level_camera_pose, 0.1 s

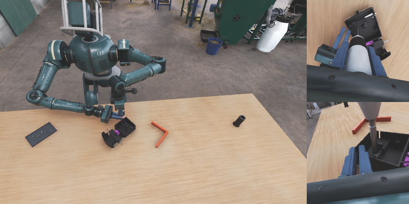R -157 796 548, 98 20 -9, -9 0 -100, 7. L -142 678 513, 0 100 0, 15 0 -99, 37. Base. Camera 863, 5 75 65, 100 -6 0
R461699387598520491491500400007 L464670378500600500515500401037 B500500500

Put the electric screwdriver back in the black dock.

R460700387597521491491500400009 L464667378500600500515500401001
